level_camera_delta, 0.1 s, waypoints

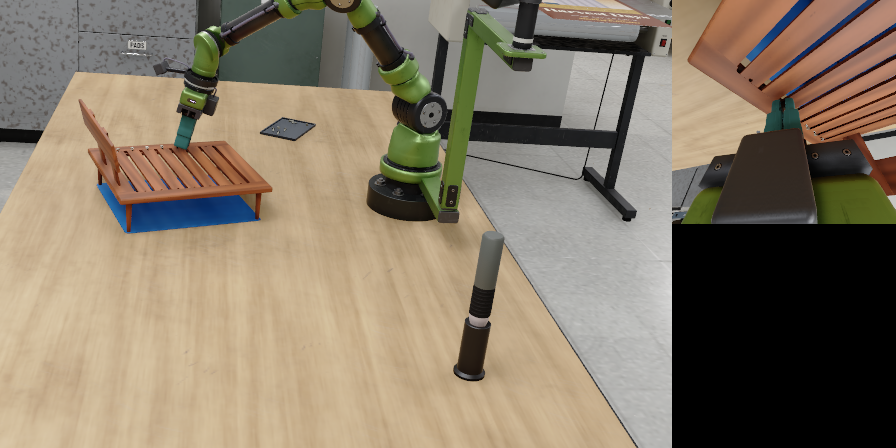R -261 655 1860, -24 97 2, -6 1 -100, 6. Camera 748, 4 40 92, 100 -10 0

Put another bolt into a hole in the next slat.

R500501501500500499515
